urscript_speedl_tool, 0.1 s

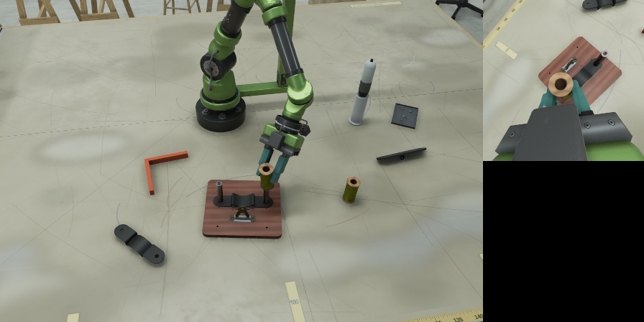R 67 766 694, -35 81 -48, -81 0 59, 32. Camera 1652, 0 72 70, 100 0 0

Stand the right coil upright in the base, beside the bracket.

speedl(in_tool([-0.012, 0.001, 0.003, 0.03, 0.34, 0.01]), a=5)
rq_move(255)
